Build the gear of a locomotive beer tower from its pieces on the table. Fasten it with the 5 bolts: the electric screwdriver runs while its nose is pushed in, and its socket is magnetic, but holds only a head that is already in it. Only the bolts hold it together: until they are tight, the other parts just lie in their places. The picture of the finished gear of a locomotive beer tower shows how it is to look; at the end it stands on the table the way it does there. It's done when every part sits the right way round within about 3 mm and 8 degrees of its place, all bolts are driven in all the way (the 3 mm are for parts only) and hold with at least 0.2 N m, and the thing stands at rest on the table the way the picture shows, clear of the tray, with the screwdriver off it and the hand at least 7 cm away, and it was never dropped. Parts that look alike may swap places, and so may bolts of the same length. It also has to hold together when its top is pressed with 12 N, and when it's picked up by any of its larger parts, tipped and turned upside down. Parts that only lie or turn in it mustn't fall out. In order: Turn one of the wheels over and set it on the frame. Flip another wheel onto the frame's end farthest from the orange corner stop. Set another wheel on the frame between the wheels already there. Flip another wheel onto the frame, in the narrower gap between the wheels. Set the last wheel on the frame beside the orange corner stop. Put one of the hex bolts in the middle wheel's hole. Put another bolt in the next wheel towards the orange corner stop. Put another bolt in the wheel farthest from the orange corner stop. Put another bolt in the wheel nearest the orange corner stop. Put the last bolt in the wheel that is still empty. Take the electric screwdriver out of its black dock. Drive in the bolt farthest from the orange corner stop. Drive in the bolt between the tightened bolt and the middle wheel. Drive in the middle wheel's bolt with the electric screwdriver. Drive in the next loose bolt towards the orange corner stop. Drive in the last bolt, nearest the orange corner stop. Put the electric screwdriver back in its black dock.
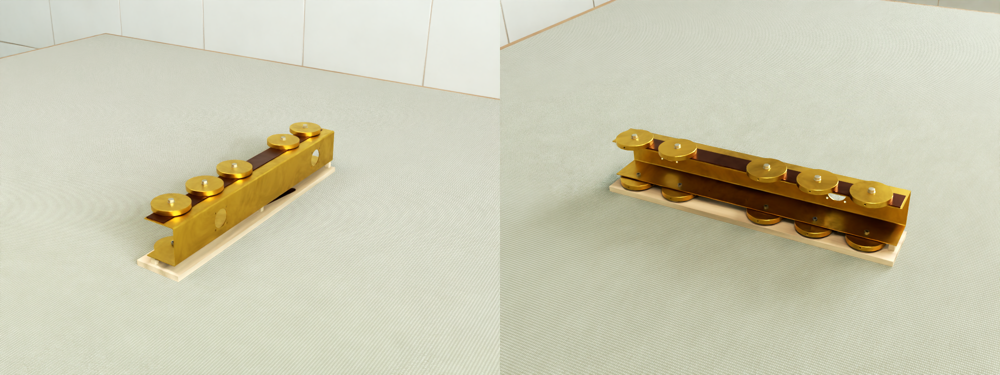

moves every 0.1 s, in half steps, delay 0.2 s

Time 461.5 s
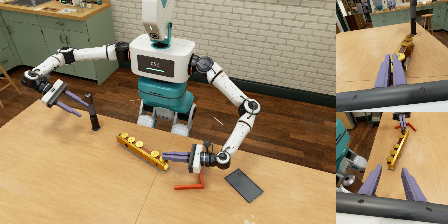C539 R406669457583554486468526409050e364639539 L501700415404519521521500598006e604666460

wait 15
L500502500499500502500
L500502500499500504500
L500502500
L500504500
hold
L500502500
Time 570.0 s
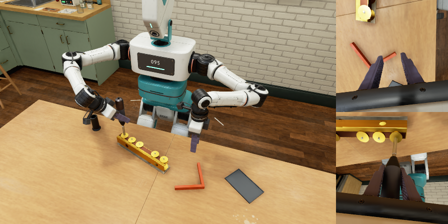C539 R454681456543580542429501571037e390625494 L536689419500600498533502595045e602639451

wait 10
R500500500
R500502500
R501506498
R501508498
R502508501
R502508501
hold
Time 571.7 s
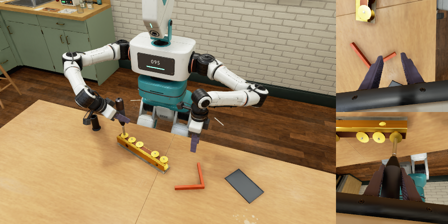C539 R454681455543580543429500571037e390626494 L536689419500600498533502595045e602639451

R500506500
R500508500
hold
hold
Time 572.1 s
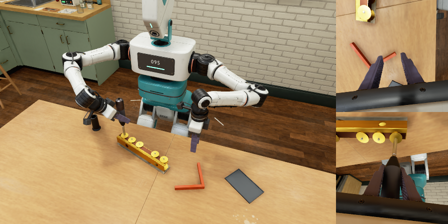C539 R454682456543580542429500571037e390626494 L536689419500600498533502595045e602639451

hold
hold
R500508500
hold
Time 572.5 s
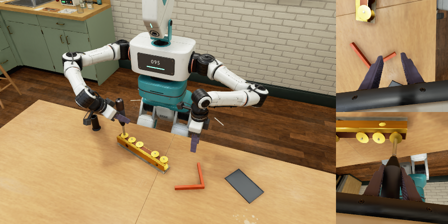C539 R454682456543580542429500571037e390626494 L536689419500600498533502595045e602640451

hold
R502508501
hold
hold
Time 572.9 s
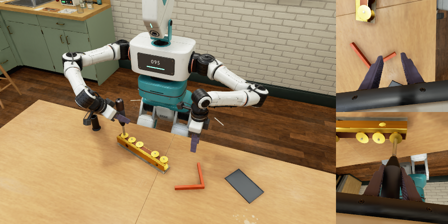C539 R454682456543580542429500571037e390626494 L536689419500600498533502595045e602639451

hold
hold
hold
hold
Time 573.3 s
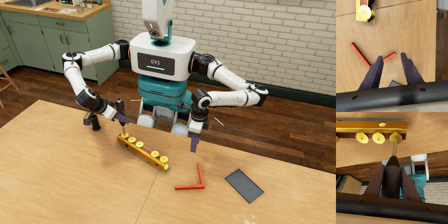C539 R454682456543580542429500571037e390626494 L536689419500600498533502595045e602639451

hold
hold
hold
R500508500
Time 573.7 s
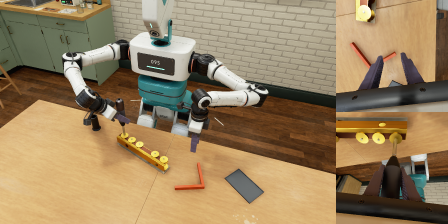C539 R454682456543580542429500571037e390626494 L536689419500600498533502595045e602639451

hold
hold
R502508501
hold
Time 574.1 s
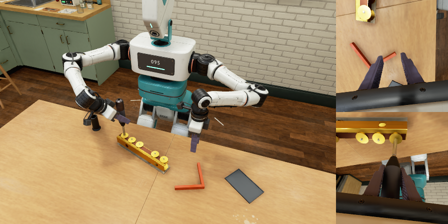C539 R454682456543580542429500571037e390626494 L536689419500600498533502595045e602639451

hold
hold
hold
hold
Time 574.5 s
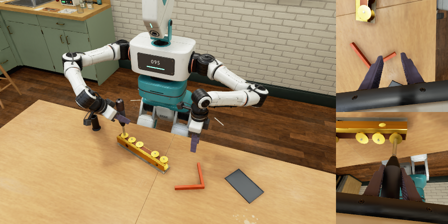C539 R454682456543580542429500571037e390626494 L536689419500600498533502595045e602639451

R502508501
hold
hold
R499508502
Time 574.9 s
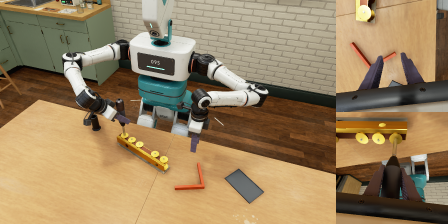C539 R454683456543580542429500571037e390626494 L536689419500600498533502595045e602639451

hold
hold
hold
R502508501
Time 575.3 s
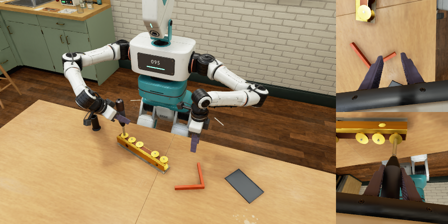C539 R454683456543580542429501571037e389626494 L536689419500600498533502595045e602639451

hold
hold
R500508500
hold
